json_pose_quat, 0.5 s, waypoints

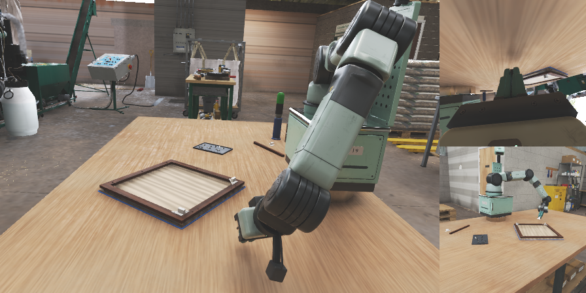R 279 333 41, 19 -68 -71, 96 27 0, 7. Camera 373 879 396, -4 -96 -29, -100 3 5
{"arm": {"position": [0.279, 0.333, 0.041], "rotation": [0.302, 0.560, 0.736, -0.231], "gripper": 0.007}}

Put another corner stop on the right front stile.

{"arm": {"position": [0.318, 0.300, 0.065], "rotation": [0.221, 0.620, 0.729, -0.189], "gripper": 0.000}}
